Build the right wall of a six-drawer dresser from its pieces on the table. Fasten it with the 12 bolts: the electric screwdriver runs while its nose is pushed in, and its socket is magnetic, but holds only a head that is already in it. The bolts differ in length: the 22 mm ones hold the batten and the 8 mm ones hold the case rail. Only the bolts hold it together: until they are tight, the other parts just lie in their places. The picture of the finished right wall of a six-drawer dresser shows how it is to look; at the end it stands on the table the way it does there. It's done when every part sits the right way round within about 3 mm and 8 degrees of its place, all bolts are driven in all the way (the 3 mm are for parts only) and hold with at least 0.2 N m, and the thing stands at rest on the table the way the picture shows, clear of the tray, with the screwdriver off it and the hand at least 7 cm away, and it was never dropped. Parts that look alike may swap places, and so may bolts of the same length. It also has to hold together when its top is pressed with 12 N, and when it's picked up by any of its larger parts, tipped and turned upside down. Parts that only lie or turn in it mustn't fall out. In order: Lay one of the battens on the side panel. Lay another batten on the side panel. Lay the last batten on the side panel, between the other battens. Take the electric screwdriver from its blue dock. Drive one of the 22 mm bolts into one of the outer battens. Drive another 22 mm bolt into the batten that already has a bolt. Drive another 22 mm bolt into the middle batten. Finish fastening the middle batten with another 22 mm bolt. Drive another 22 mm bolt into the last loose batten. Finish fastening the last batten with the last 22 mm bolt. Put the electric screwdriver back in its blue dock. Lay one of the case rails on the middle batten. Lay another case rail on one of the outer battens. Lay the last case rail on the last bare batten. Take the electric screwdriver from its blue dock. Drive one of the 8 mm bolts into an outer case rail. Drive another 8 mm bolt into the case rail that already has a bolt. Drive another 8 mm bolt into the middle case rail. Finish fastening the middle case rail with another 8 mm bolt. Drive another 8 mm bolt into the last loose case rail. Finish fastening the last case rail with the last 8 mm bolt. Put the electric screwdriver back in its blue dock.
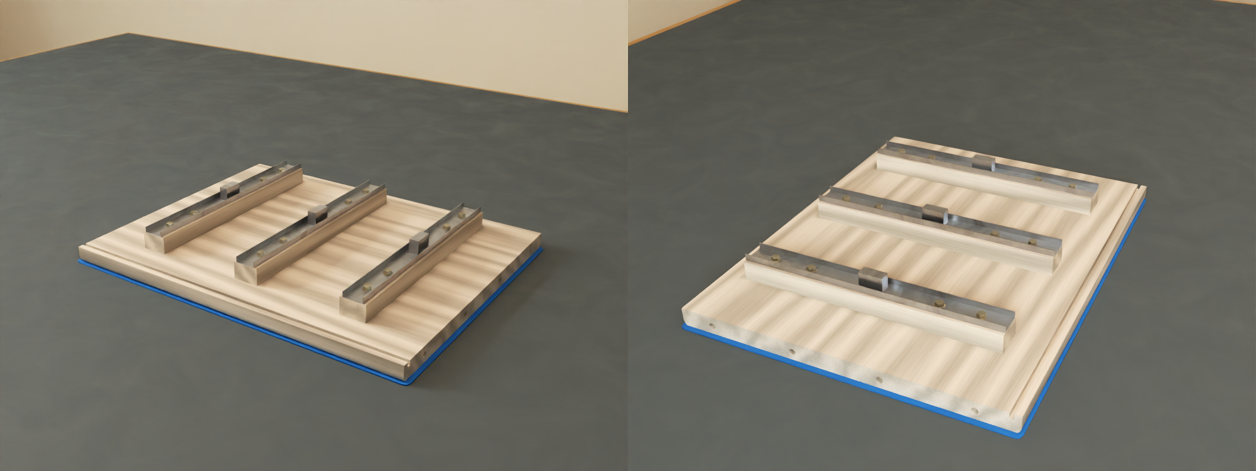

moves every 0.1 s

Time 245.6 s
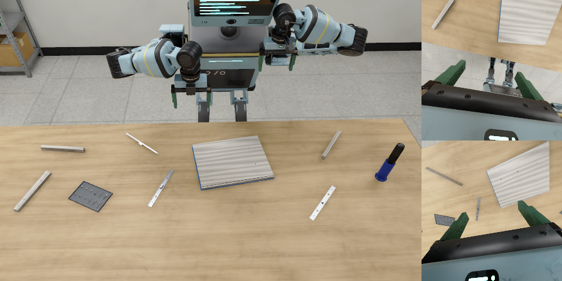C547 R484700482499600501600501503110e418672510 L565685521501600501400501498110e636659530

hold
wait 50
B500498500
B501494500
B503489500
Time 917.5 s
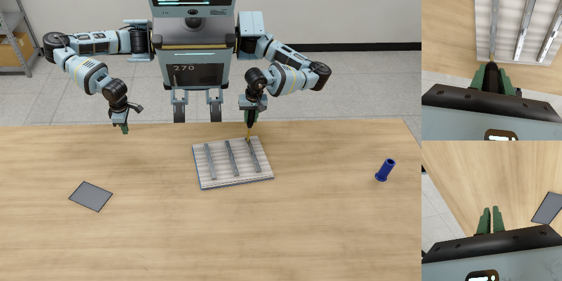C547 R413743490501600500501500400007e351669534 L544738504501600501400501497029e613701533

hold
hold
hold
hold
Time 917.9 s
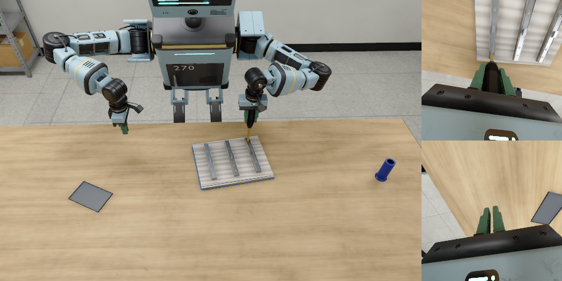C547 R413743490501600500501500400007e351669534 L544738504501600501400501497029e613701533

hold
hold
hold
hold
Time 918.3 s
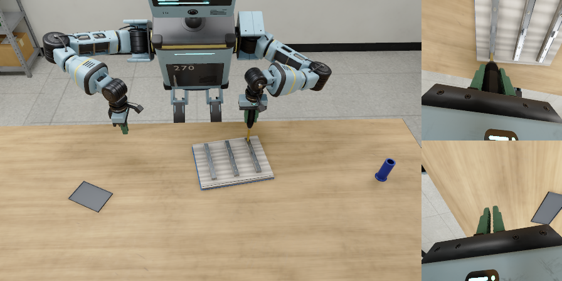C547 R413743490501600500501500400007e351669534 L544738504501600501400501497029e613701533

hold
hold
hold
hold
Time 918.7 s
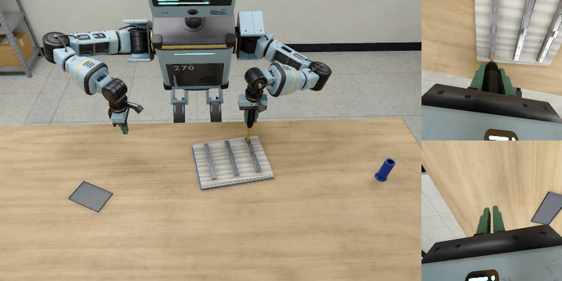C547 R413743490501600500501500400007e351669534 L544738504501600501400501497029e613701533

hold
hold
hold
hold
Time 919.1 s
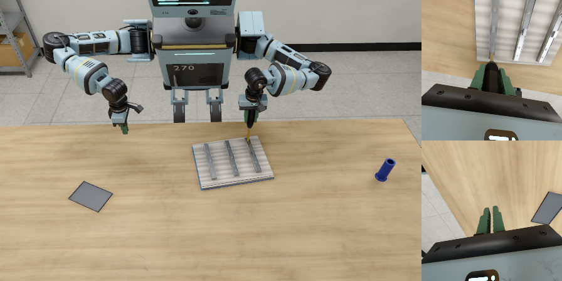C547 R413743490501600500501500400007e351669534 L544738504501600501400501497029e613701533

hold
hold
hold
hold
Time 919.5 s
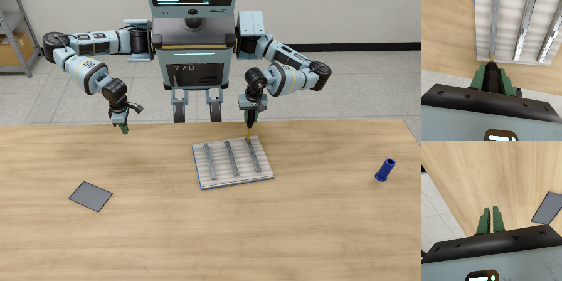C547 R413743490501600500501500400007e351669534 L544738504501600501400501497029e613701533

hold
hold
hold
hold
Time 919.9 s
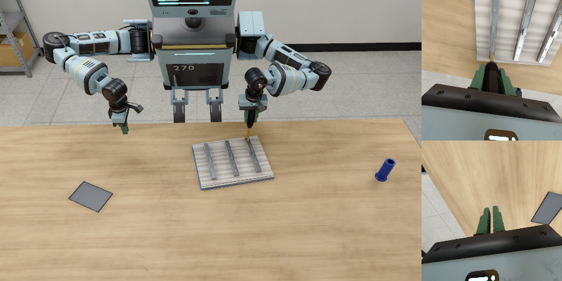C547 R413743490501600500501500400007e351669534 L544738504501600501400501497029e613701533

hold
hold
hold
hold
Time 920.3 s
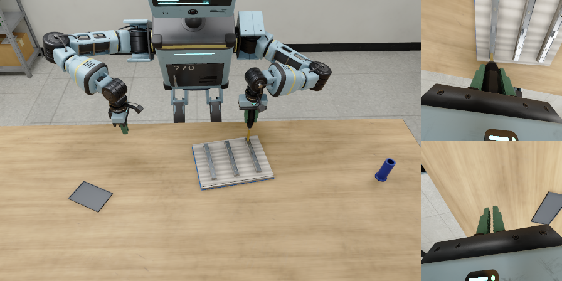C547 R413743490501600500501500400007e351669534 L544738504501600501400501497029e613701533

hold
hold
hold
hold
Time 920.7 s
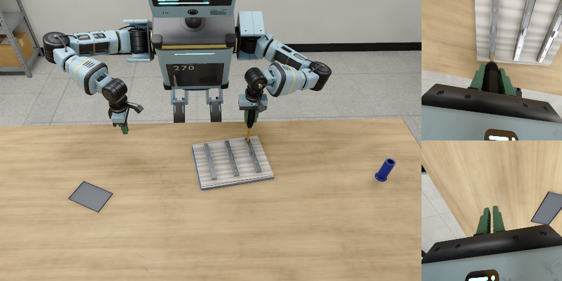C547 R413743490501600500501500400007e351669534 L544738504501600501400501497029e613701533

hold
hold
hold
hold
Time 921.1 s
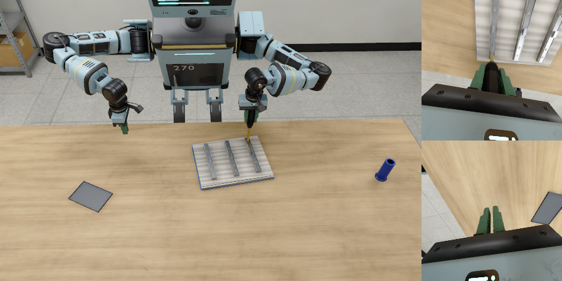C547 R413743490501600500501500400007e351669534 L544738504501600501400501497029e613701533

hold
hold
hold
hold
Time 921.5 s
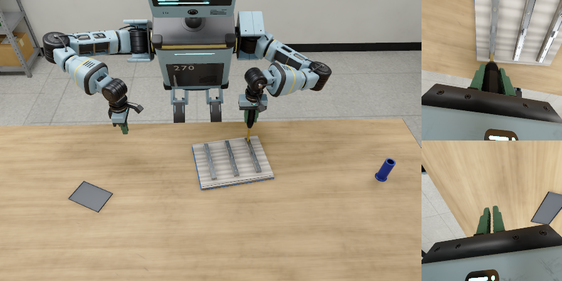C547 R413743490501600500501500400007e351669534 L544738504501600501400501497029e613701533

hold
hold
hold
hold
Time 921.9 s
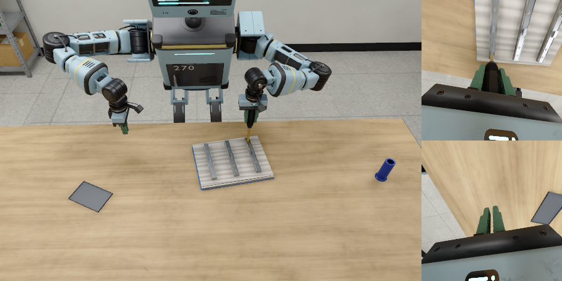C547 R413743490501600500501500400007e351669534 L544738504501600501400501497029e613701533

hold
hold
L501501500
L501493500
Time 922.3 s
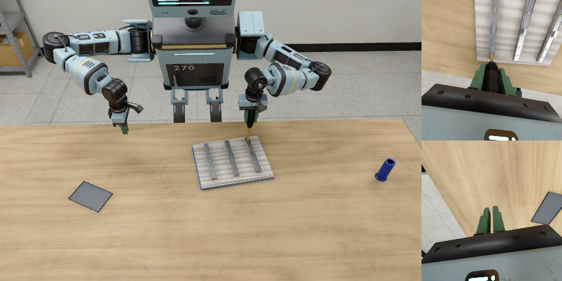C547 R413743490501600500501500400007e351669534 L544738504501600502400501497029e613701533

L501484501e500486497
L500474501e501473496
L499468500e501470496
Re499504500 L500469499
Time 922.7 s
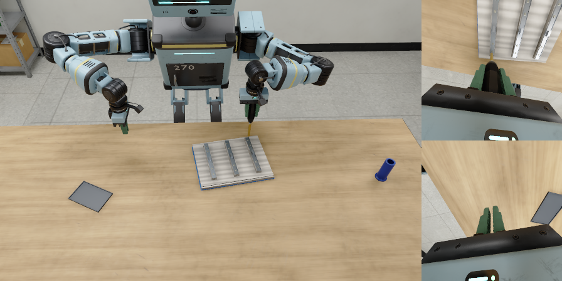C547 R413743490501600500501500400007e351669534 L544728504501600502400501497029e613692532

L500473499e500480498
L500480500
L500486501e501486501
hold
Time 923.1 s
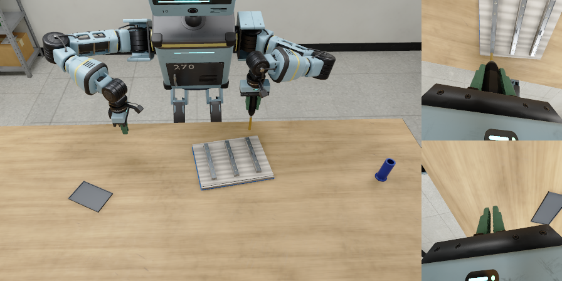C547 R413743490501600500501500400007e351669534 L544720504501600502400501497029e613685531

L500497500
hold
hold
hold
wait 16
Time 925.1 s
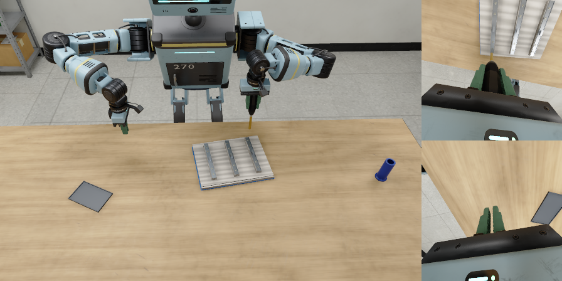C547 R413743490501600500501500400007e351669534 L544719504501600502400501497029e613685531

B501504500
B503510500
B504516500
B505522500
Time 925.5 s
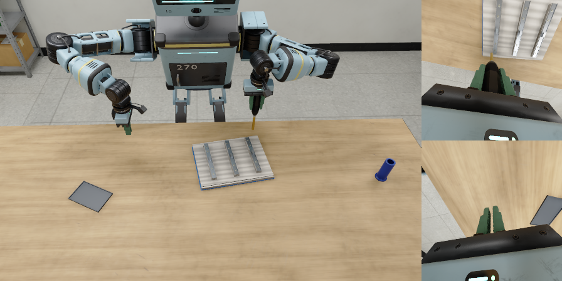C547 R418743489501600500501500400007e355669533 L549719503501600502400501497029e616685530

B507526500
B508530500
B509533500
B509535500
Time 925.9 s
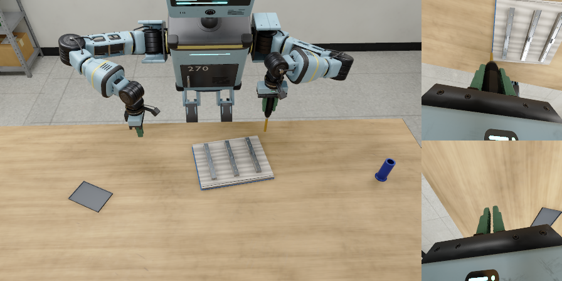C547 R432743486501600500501500400007e368669530 L562719500501600502400501497029e629685528

B509535500
B509535500
B508533500
B508532500
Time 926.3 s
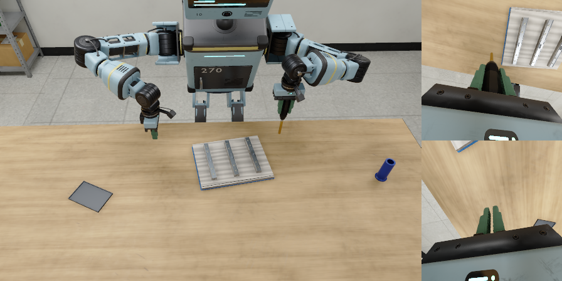C547 R447743483501600500501500400007e383669527 L577719496501600502400501497029e644685524

B507528500
B506523500
B505518500
B503513500
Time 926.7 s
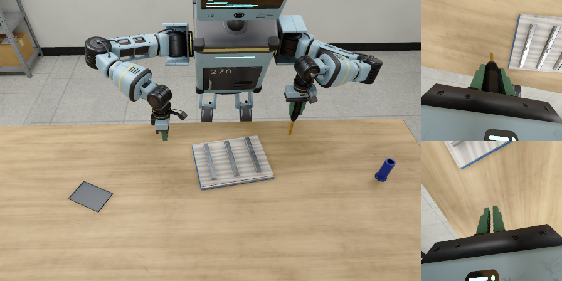C547 R456743481501600500501500400007e394669525 L587719494501600502400501497029e655685522

B502507500
hold
hold
hold
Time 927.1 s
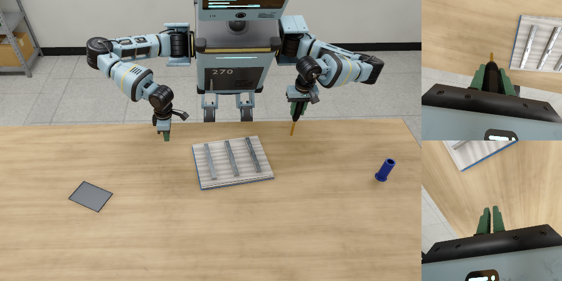C547 R457743480501600500501500400007e395669524 L588719494501600502400501497029e657685521

hold
hold
hold
hold
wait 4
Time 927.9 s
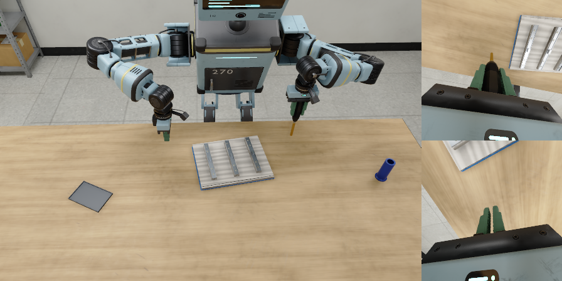C547 R457743480501600500501500400007e395669524 L588719494501600502400501497029e657685521

hold
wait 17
L505497498
L515494495
L527489491
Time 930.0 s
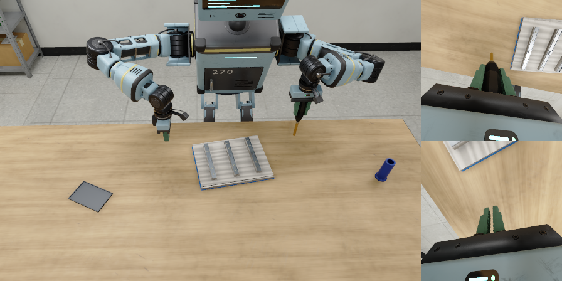C547 R457743480501600500501500400007e395669524 L592718492501600502400501497029e658685523

L536485486
L541484483
L545487482
L546489481
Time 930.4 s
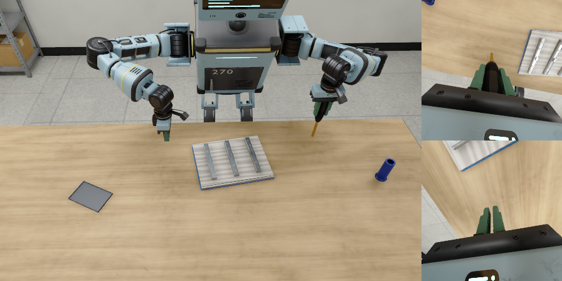C547 R457743480501600500501500400007e395669524 L611712485501600502400501497029e664683532

L546491481
L546493481
L548493481e505496511
L547493481
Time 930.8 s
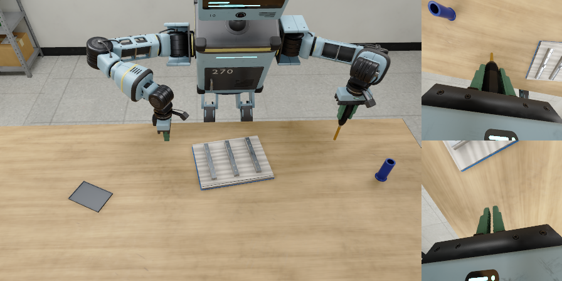C547 R457743480501600500501500400007e395669524 L631709477500600502400501497029e666683538

L548493481
L548496482
L547497483
L547498483
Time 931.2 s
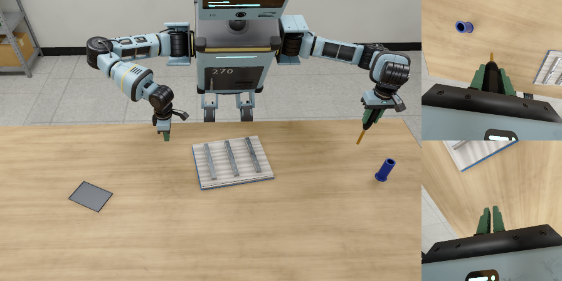C547 R457743480501600500501500400007e396669524 L651707469500600503400500497029e667682538

L549499482
L549501482
L548502482e493493486
L543503482
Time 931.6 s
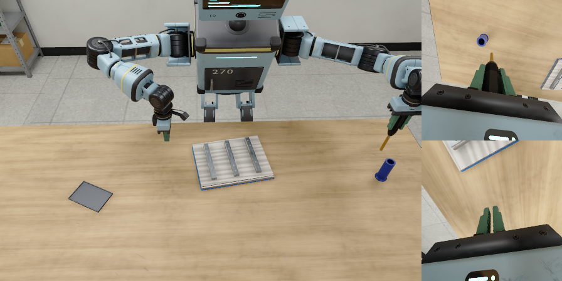C547 R457743480501600500501500400007e395669524 L673708462500600503400500497029e664681534

L537502484
L526504488
L514508493
L506508496
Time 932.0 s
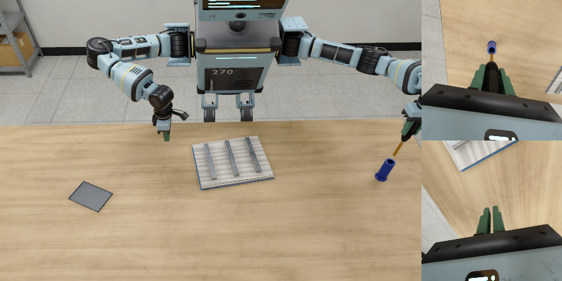C547 R457743480501600500501500400007e395669524 L682711458501600502400501497029e661679528

hold
hold
L499499500
hold
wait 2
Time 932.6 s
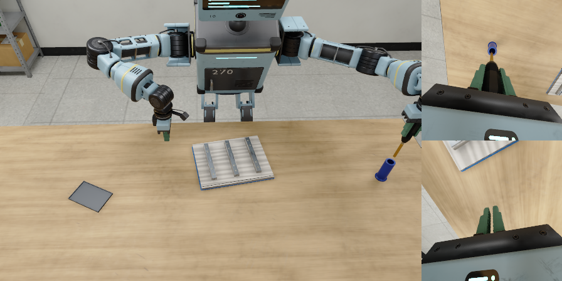C547 R457743480501600500501500400007e395669524 L682712457501600502400501497029e661680527

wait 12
L500500500
L500507499
L499516499
L499527499
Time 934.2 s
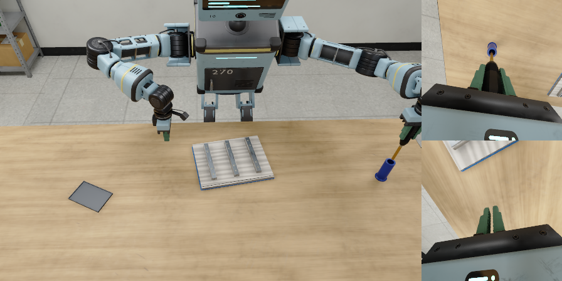C547 R457743480501600500501500400007e395669524 L682717457501600502400501497029e661681528

L500534499
L500538500
L499537501
L498533501e503510506
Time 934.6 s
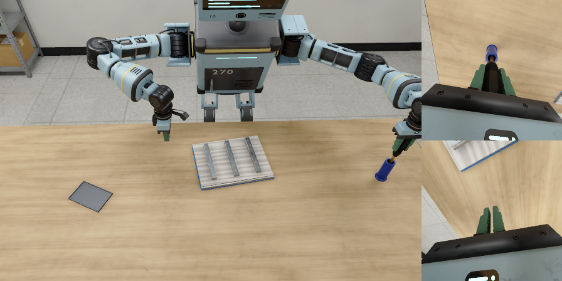C547 R457743480501600500501500400007e395669524 L682733457501600502400501497029e663688530

L498529501
L499522500
L500514500
L500509500
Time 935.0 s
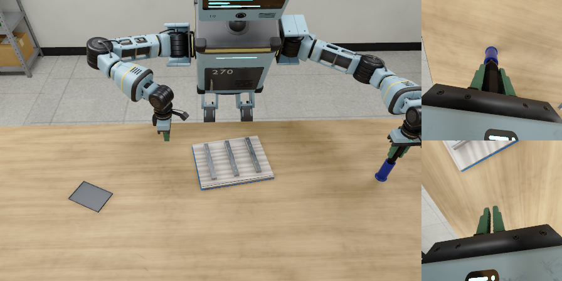C547 R457743480501600500501500400007e395669524 L682742457501600502400501497029e663691531

L500508500
L500506500
L499502500
hold
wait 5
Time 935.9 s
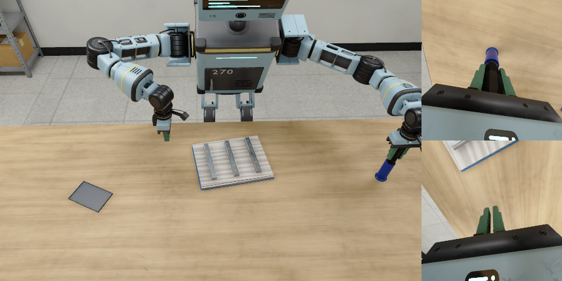C547 R457743480501600500501500400007e395669524 L682744457501600502400501497029e663692531

L498501500500500500521
hold
hold
hold
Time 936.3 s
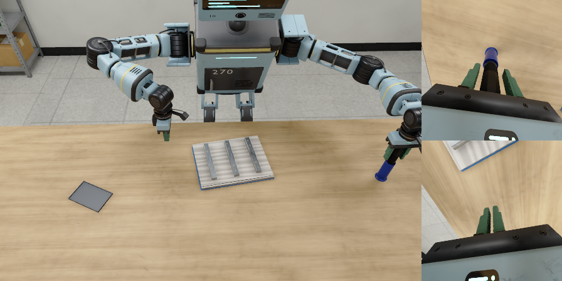C547 R457743480501600500501500400007e395669524 L682744457502600502400502497050e663692532

hold
hold
L500498500
L500490500
L500479499
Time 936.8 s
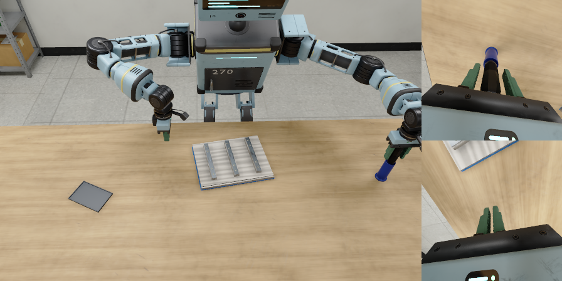C547 R457743480501600500501500400007e395669524 L682743457501600502400501497050e663692532

L500468498
L499462498
L498462499
L499465500
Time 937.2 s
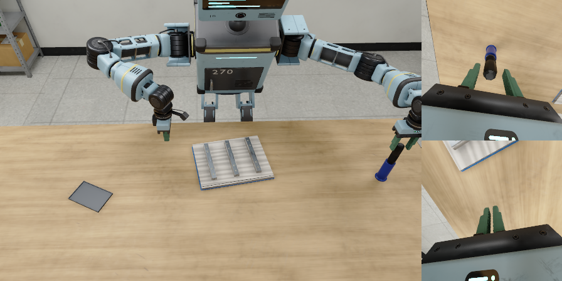C547 R457743480501600500501500400007e395669524 L681728456501600502400501497050e662687530

L500471501e497485496
Re500500500 L500479501
L500489500e499493498
hold
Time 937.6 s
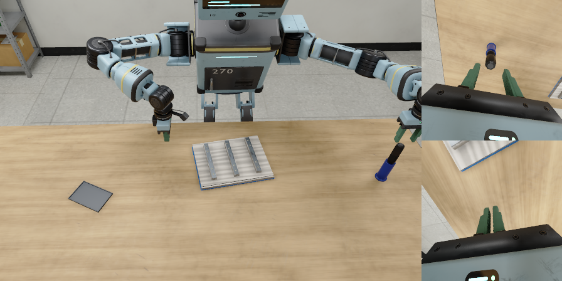C547 R457744481501600501501501400007e395669524 L681719457501600502400501497050e661683528

hold
hold
L500500500
hold
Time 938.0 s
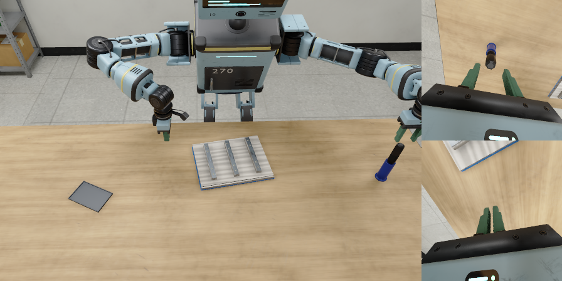C547 R457743480501600500501500400007e396668524 L681718457501600502400501497050e661682528

hold
hold
hold
hold
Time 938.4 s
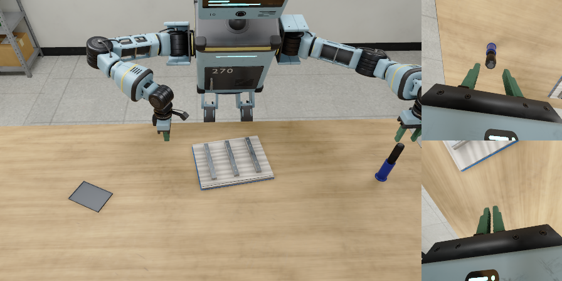C547 R457743480501600500501500400007e396668524 L681718457501600502400502497050e661682529

hold
hold
hold
hold
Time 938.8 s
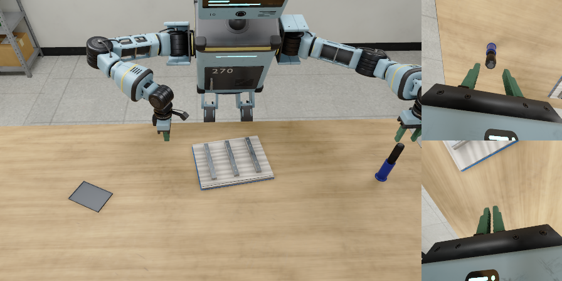C547 R457743480501600500501500400007e396668524 L681718457501600502400502497050e661682529

done
